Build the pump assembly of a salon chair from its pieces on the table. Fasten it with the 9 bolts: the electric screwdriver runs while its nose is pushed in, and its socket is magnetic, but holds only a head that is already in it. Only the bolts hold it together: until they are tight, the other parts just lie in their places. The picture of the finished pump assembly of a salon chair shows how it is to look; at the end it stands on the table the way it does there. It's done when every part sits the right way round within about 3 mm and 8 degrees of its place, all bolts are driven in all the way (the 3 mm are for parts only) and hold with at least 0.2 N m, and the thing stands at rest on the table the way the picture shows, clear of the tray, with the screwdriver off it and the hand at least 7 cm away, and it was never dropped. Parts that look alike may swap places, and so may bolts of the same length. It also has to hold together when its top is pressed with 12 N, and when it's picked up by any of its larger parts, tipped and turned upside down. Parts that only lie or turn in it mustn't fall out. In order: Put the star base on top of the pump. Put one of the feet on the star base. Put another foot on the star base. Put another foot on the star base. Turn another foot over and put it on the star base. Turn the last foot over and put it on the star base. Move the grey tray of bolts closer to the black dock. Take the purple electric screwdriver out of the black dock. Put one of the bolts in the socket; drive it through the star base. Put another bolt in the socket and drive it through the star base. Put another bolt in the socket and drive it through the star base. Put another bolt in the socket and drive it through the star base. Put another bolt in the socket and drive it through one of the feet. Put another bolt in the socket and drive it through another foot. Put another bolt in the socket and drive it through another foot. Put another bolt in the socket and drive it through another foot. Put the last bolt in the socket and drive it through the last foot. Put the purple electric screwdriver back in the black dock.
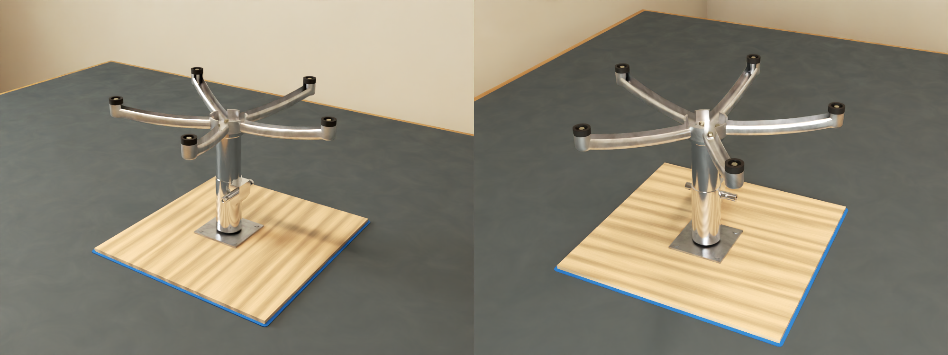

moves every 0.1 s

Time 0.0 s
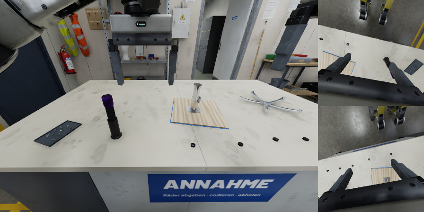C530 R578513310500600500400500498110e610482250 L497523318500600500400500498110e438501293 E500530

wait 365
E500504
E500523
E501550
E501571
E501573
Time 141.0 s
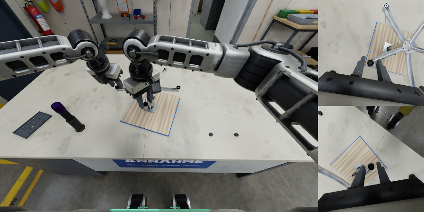C550 R493585324500600500429500429032e563536308 L458586351509594533597500474032e399531286 E500550

R505477500499503501505
R518482499497510503500
R532495499495517504497
R540510499493522505500
R543520499492524505500
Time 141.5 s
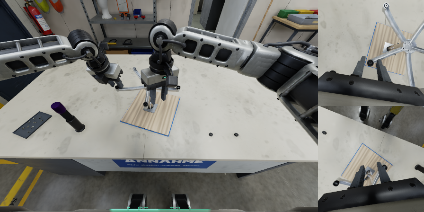C550 R507582324492599493413490452034e577536307 L458586351509594533597500474032e399531286 E500550

R544523498491525505500
R544523498491525504500
R544522498490524503500
R544522498489524503500
R544523498489524503500
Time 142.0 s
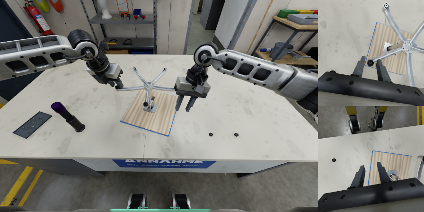C550 R532595323479596481402478500034e601545295 L458586351509594533597500474032e399531286 E500550

R544523498488523502500
R544522498488523501500
R544521499487523500500
R544521499486523500500
R544522499486522500500
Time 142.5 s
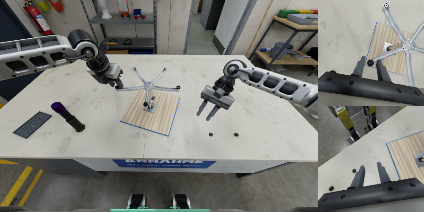C550 R556607323466589470414483547034e616549282 L458586351509594533597500474032e399531286 E500550

R544522498485521499500
R542522498485520498500
R536523499488517498500
R527524499491513499500
R514525499494507499500
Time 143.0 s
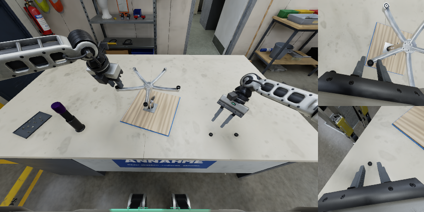C550 R575620322457582462433499574034e619553276 L458586351509594533597500474032e399531286 E500550

R505524500
R501518500
R500511500
R500505500
hold
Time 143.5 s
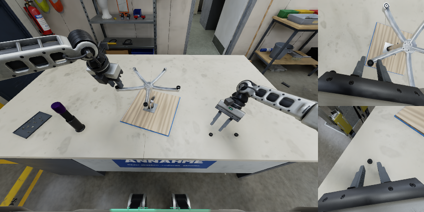C550 R576627322458582462433500574034e616556278 L458586351509594533597500474032e399531286 E500550

hold
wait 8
R499501500
R495505495
R491510490
R490512488
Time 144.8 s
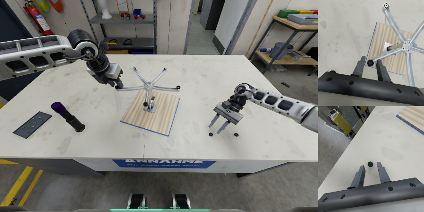C550 R573630319458582462433500574034e616557277 L458586351509594533597500474032e399531286 E500550

R491511489
R494511492
R497510496
R499509499
R500508500
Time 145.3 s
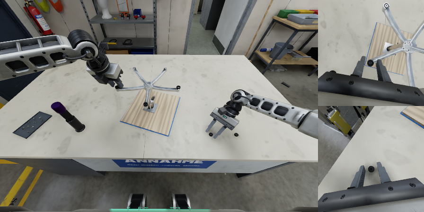C550 R571635316458582462433500574034e616559275 L458586351509594533597500474032e399531286 E500550

hold
hold
R500501500500500500466
hold
hold
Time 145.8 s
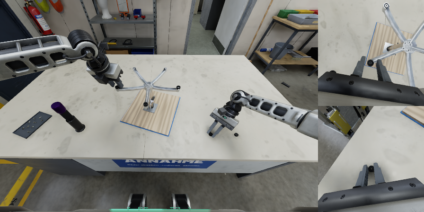C550 R571635316457582462433500574017e616560275 L458586351509594533597500474032e399531286 E500550

hold
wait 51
R499496499 L500494500
R499484499 L500483500
R495470500500502503500 L503472497500500496505
R485460501500506510500 L509465491500500488500
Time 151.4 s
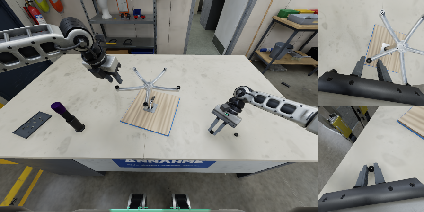C550 R569626316454581463435498576017e618557274 L459577350513593533597495475037e398529285 E500550

R474456502499510518500 L515465484499499478500
R465457502499514524500 L520471477497499470497
R460458502499516528500 L523476474496500465500
R460457503498516529500 L524477473494500464500
R461457504498515530500e506504486 L524476473492501464500
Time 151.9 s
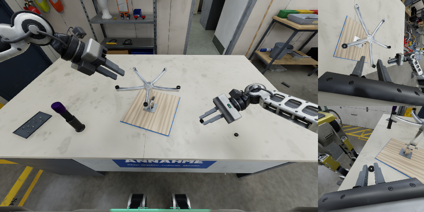C550 R549602317415548479464475590017e624556266 L471561337564572528577440478034e388532272 E500550

R461457503498515530500 L523475472492503464500e487511475
R462457503498515530500 L522475472491504464500
R462457504498515530500 L520475473490504466500
R463458505498515530500 L520478477490505470500
R465457504498515530500 L522482482492505476500
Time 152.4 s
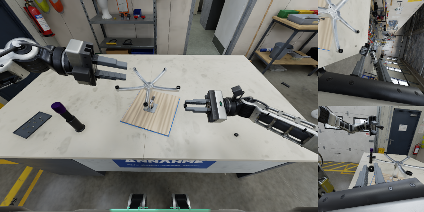C550 R528578319400493505507471596017e623564259 L483548323596525513526404488034e383540261 E500550

R466457504497514530500 L525489488494504483500
R468457503498513530500 L525497495497502492500
R470459503498513529500 L521501501499501497500
R473462502498512527500 L516502502
R477467501499510524500 L510502501
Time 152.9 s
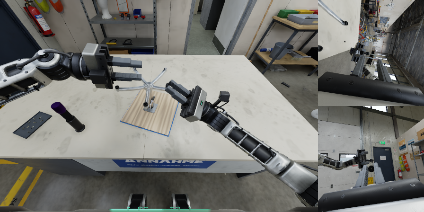C550 R512556320422445529541489591017e606587252 L494547322599514509514401491034e387545267 E500550

R481474501499508520500 L504501500
R486480501499506515500
R491486501500504510500
R495492501500502506500
R498497500500501503500
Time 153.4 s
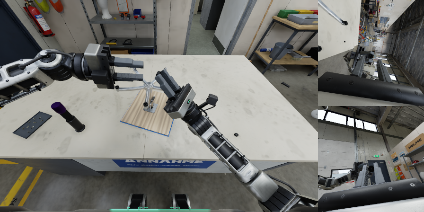C550 R506548321438430535550500587017e587598248 L495547322599514509515401491034e387545268 E500550

Re501501501
hold
hold
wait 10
L501500500
L507501501
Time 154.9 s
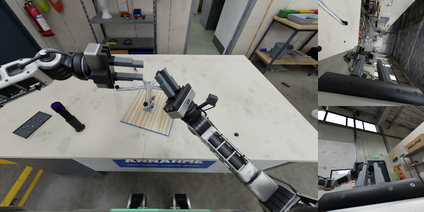C550 R506547321439429535550500587017e587598248 L495547322599514509515401491034e387545268 E500550

L514502502
L517502502
L517502502500500501500
L514502501
L511502501
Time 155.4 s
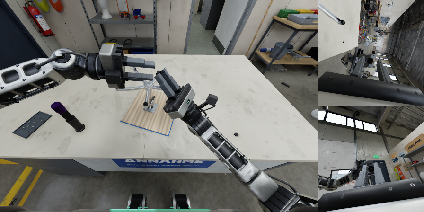C550 R506547321439429535550500587017e587598248 L503548323599515509515402491034e391546274 E500550

L508501501
L506501501
L504501501
hold
hold
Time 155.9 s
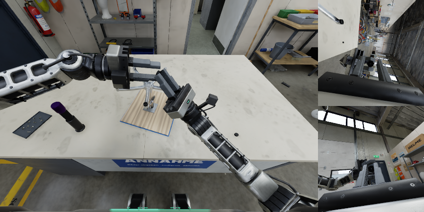C550 R506547321439429535550500587017e587598248 L506549323598515509515402491034e393546276 E500550

L500500499500500500466
hold
L500500500
hold
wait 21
R500500500500500500517
